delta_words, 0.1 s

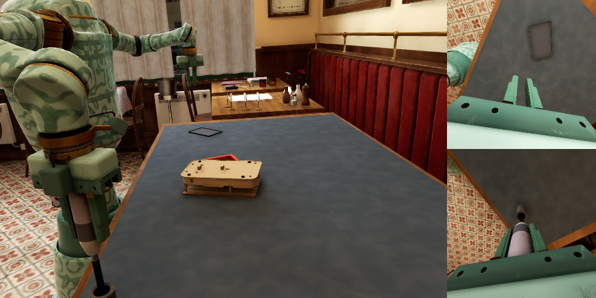R -210 257 443, 1 100 3, 95 0 -31, 33. L -154 201 1573, 0 100 1, 93 0 38, 16. Base. Camera 465, -2 31 95, 100 6 0

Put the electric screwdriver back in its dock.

R left 2 down 31 tipaway 0 close 10 L right 0 B500500500
